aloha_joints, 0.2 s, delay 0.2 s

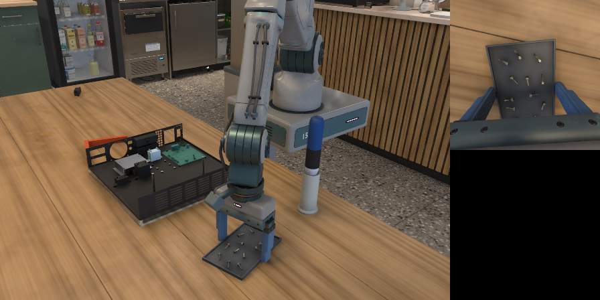R joints 58 50 4 96 -6 34 23, 366 -446 774, 0 -1 -100, -96 -29 0, 96. Torso joints 505. Base. Camera 875 -867 1304, -73 53 -43, 59 81 0
[1.019, 0.877, 0.073, 1.683, -0.108, 0.586, 0.393, 0.87, 0.505, 0.000, 0.000, 0.000]

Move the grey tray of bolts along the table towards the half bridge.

[1.022, 0.771, 0.078, 1.698, -0.096, 0.677, 0.383, 0.78, 0.505, 0.000, 0.000, 0.000]
